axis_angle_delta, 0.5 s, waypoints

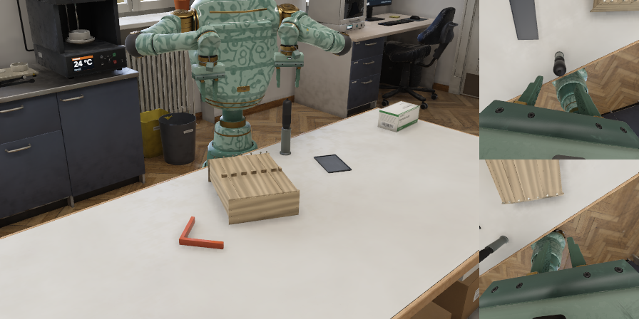R 473 -251 292, 0 0 -100, 0 -100 0, 32. L 413 88 293, 1 0 -100, -33 -94 0, 62. Base. Camera 2156 -742 834, -86 31 -41, 34 94 0

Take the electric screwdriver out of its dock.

left position: 0.7 -0.2 -11.2
base: 0.0 0.0 0.0
